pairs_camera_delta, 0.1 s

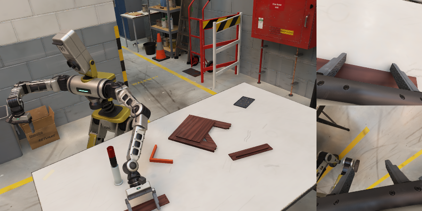R -819 161 1635, 11 87 49, -99 10 4, 76. L -55 471 1162, 35 91 -24, -91 28 -30, 108. Base. Camera 982, -11 -87 -49

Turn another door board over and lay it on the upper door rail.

R: position x=+0 y=+0 z=+0 | L: position x=-4 y=-8 z=+18 rotation rx=+3.1 ry=-1.3 rz=+0.8 grip=+1 | base forward=+0 left=+0 turn_left=+0.0
